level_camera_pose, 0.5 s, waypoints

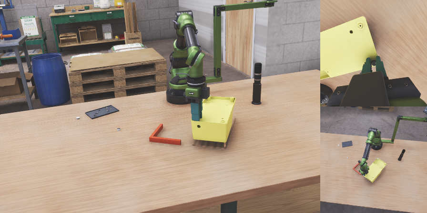R 103 479 1051, -1 100 0, -45 0 -89, 16. Camera 604, -3 38 93, 100 7 0
R526620513499600500455500411016

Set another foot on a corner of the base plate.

R525618513499600500455500411031
